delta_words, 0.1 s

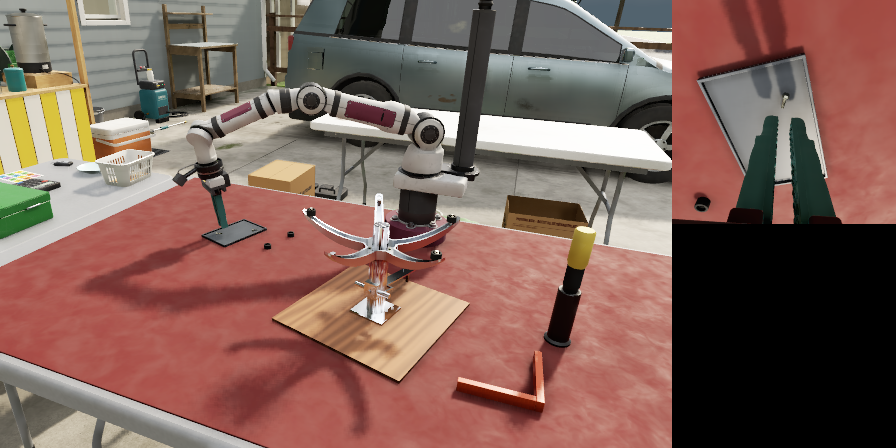R -288 521 1181, 13 99 8, -53 0 85, 10. Camera 557, 1 40 92, 100 -3 0

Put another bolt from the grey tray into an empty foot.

R left 6 down 2 near 4 ccw 1
